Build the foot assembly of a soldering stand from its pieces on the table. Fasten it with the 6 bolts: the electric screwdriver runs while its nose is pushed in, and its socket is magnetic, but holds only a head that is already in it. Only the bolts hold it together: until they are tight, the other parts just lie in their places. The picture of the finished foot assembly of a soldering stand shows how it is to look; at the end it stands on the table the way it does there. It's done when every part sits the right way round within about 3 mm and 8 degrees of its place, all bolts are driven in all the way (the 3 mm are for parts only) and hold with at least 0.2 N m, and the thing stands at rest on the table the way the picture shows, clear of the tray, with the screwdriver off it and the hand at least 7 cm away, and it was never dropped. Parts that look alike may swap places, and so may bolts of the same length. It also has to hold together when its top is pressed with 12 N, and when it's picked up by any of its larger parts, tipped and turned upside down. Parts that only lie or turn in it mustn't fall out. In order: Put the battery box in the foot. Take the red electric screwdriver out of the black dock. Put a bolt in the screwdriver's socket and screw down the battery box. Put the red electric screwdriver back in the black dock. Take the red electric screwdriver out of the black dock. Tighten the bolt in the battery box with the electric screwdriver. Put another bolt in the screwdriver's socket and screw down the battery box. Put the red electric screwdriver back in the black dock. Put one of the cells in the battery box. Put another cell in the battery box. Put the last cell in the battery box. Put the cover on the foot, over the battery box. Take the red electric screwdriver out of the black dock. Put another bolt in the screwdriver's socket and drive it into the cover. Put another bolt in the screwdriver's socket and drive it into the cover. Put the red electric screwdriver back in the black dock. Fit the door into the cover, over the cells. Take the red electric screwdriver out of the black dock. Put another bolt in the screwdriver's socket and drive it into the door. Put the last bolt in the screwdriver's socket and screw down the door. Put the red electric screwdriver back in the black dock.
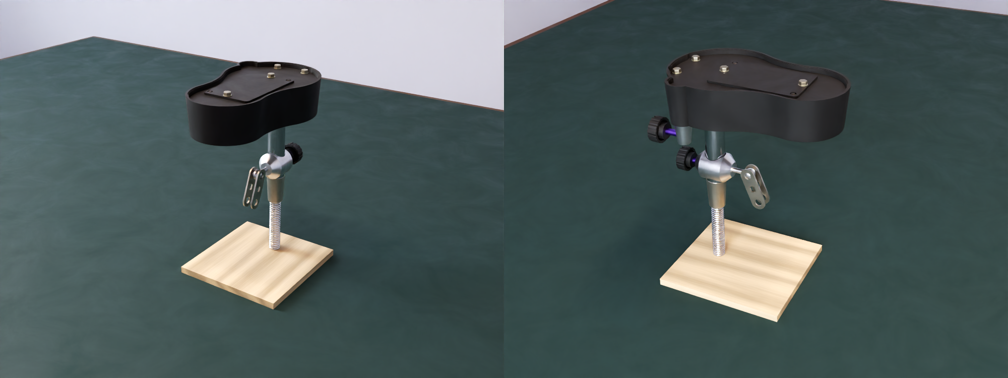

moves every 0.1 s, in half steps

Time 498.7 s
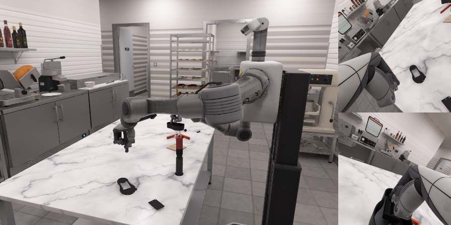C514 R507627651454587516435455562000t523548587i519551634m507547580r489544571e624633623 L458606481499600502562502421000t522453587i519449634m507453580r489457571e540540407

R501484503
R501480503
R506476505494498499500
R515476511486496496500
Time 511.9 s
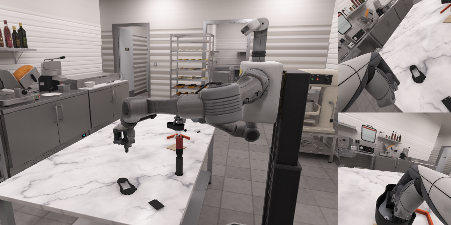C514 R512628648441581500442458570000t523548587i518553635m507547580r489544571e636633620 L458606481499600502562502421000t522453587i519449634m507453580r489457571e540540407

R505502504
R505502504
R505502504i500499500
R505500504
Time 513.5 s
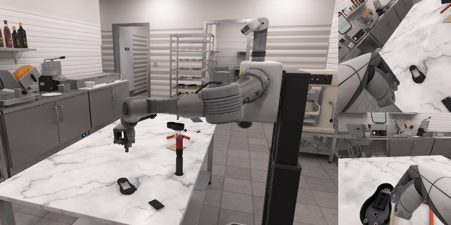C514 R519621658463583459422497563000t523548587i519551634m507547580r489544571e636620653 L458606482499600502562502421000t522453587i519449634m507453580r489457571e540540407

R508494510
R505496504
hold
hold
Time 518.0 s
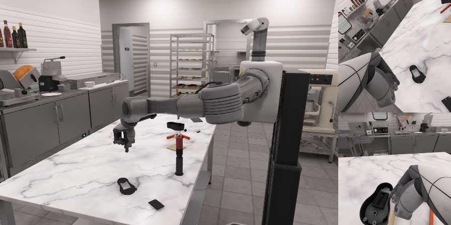C514 R520620658465583456422499562000t523548587i519551634m507547580r489544571e636618657 L458606481499600502562502421000t522453587i519449634m507453580r489457571e540540407

R499502493507504503500
R490508478519512511500
R482514461531520518500
R478518451540524523500
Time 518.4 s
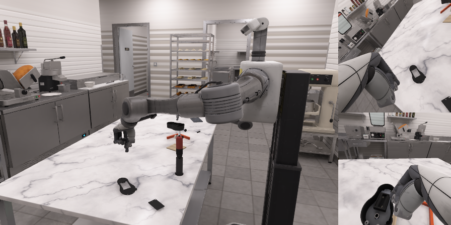C514 R517622655456585470427486567000t523548587i519551634m507547580r489544571e635624647 L458606482499600501562502421000t522453587i519449634m507453580r489457571e540540407

R476518450540524523500
R478518455535520520500
R486520467527514514500
R496518485514508508500
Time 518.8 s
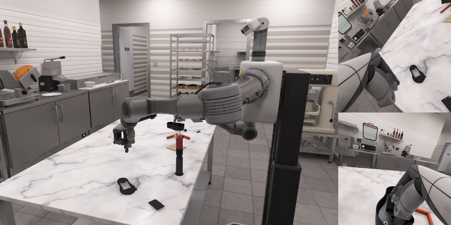C514 R512626647443582498440460570000t523548587i519551634m507547580r489544571e634632623 L458606481499600502562502421000t522453587i519449634m507453580r489457571e540540407

R501516498
R503512503
R503508503
R503502503
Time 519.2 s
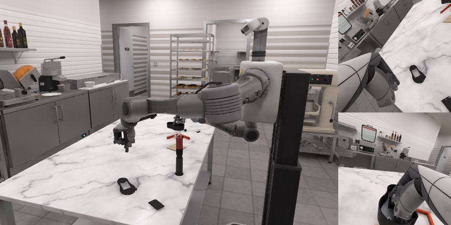C514 R512628647441581500442458570000t523548587i519551634m507547580r489544571e635633620 L458606481499600502562502421000t522453587i519449634m507453580r489457571e540540407

R505502504
R504502506
R506500507i500502501
R506500507e501498512
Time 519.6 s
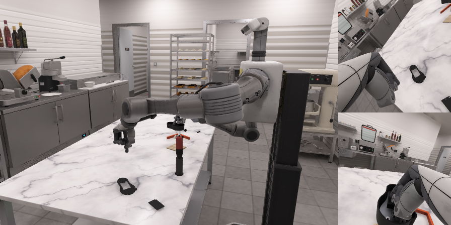C514 R512628648442581500442458570000t523548587i519551634m507547580r489544571e635633620 L458606481499600502562502421000t522453587i519449634m507453580r489457571e540540407

hold
R505502504
R505502504
R505502504
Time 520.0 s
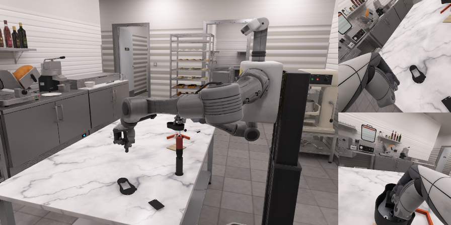C514 R513629648442581500442458570000t523548587i519553635m507547580r489544571e636633621 L458606481499600502562502421000t522453587i519449634m507453580r489457571e540540407

R505500504i500499500
R505498504
R505492504
R503486503
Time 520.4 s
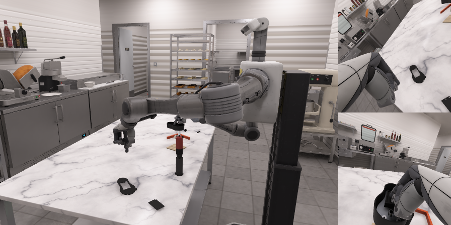C514 R513628649442581500442458570000t523548587i519551634m507547580r489544571e637632622 L458606481499600502562502421000t522453587i519449634m507453580r489457571e540540407

R503480503
R503476503498500499500
R507474510491496496500
R512478523479488488500
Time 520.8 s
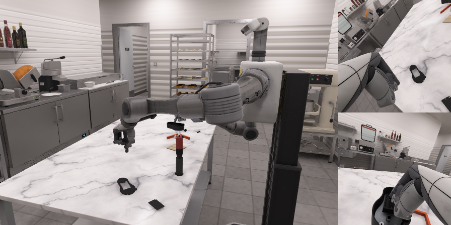C514 R513624650443582497441461570000t523548587i519551634m507547580r489544571e635632626 L458606481499600502562502421000t522453587i519449634m507453580r489457571e540540407

R518484534469480482500
R520486539463478479500
R520488538463478479500
R518488534465478480500
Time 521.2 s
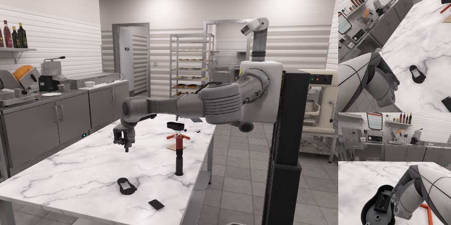C514 R517622656456585469427486567000t523548587i519551634m507547580r489544571e635624648 L458606482499600502562502421000t522453587i519449634m507453580r489457571e540540407

R513490525473484486500
R509492515486492492500
hold
hold
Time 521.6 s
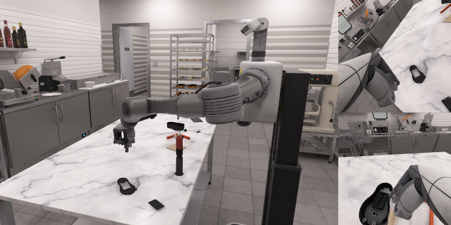C514 R519620659465583456422500562000t523548587i519551634m507547580r489544571e635618657 L458606481499600502562502421000t522453587i519449634m507453580r489457571e540540406

hold
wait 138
Ri499502500
Rt499500509i498512503
Rt496492531i497532505
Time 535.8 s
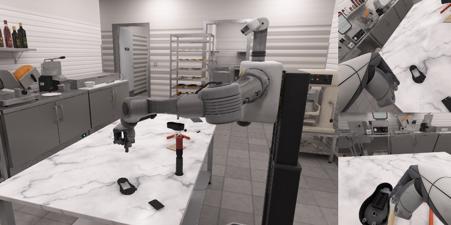C514 R519620659465583456422500562000t522548593i518556636m507547580r489544571e635618657 L458606481499600502562502421000t522453587i519449634m507453580r489457571e540540407

Rt490467545i496550502
Rt488449535i499549498
Rt491456515i500533495
Rt496473500i501516496
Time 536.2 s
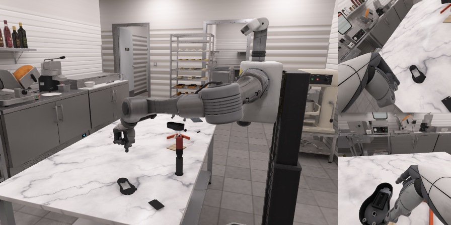C514 R519620659465583456422500562064t510497635i516609635m507547580r489544571e635618657 L458606481499600502562502421000t522453587i519449634m507453580r489457571e540540407

Rt498489498
hold
hold
hold
R505500502500502500500t500501500i500502499
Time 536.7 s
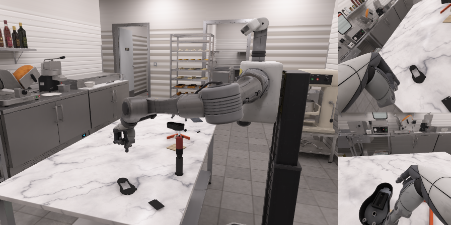C514 R519620659465583456422500562071t509490633i516608635m507547580r489544571e635618657 L458606481499600502562502421000t522453587i519449634m507453580r489457571e540540407

R511502509501508498500
R521504522500516496500t501505501i500499500
R534510537501526492500t501506500i500499499
R545516551503536488500t501508500i500498499
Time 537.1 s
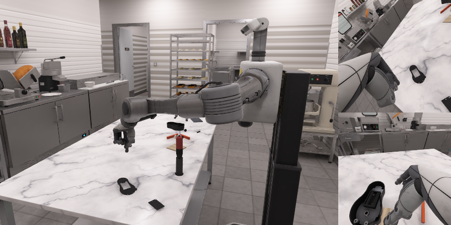C514 R524622665463585462432503573062t510496634i516601637m507547580r489544571e637619655 L458606481499600502562502421000t522453587i519449634m507453580r489457571e540540407

R557520563503544484500t502508500i500497498
R562524567504548482500i500498498e517504488
R563530565503550479500t501506500i500498498
R563534565503548479500t501508500i500496499
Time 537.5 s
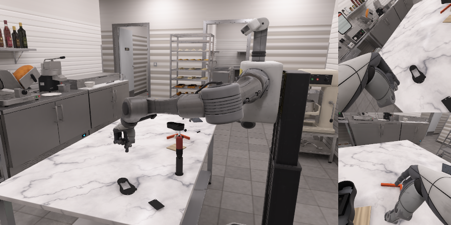C514 R536628678463590476461508592051t511505634i516598636m507547580r489544571e642620652 L458606481499600502562502421000t522453587i519449634m507453580r489457571e540540407

R563536565502548481500t502510500i500493500
R560536562502548481500t502510500i500490500
R556536560503548479500t502510500i500490500
R555538562503546479500t501503500i500495500
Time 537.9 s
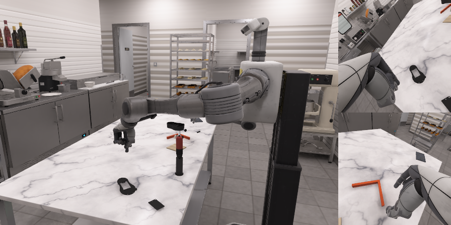C514 R548635692470595488495511599033t513517634i516586635m507547580r489544571e642622648 L458606481499600502562502421000t522453587i519449634m507453580r489457571e540540407

R555540562503546479500t500502500i500495500e486502502
R555542562503546479500
R556542565503546479500
R556542567501546478500t500498500
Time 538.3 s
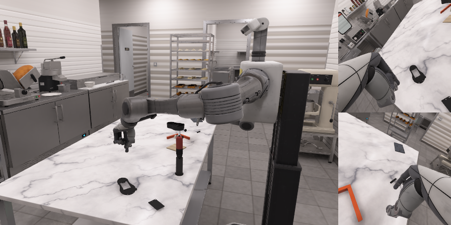C514 R560644705481598497529508595031t513518634i516583635m507547580r489544571e639623648 L458606481499600502562502421000t522453587i519449634m507453580r489457571e540540407

R554544566502544477500t500506500i501492499m500500499r500500499e471496516
R552546561504542477500t501517497i502481496m500500497r500500497
R550544555505538480500t502529494i503473493m500500496r500500497
R543540546503532484500t499495501i499509502m499500501r500500502
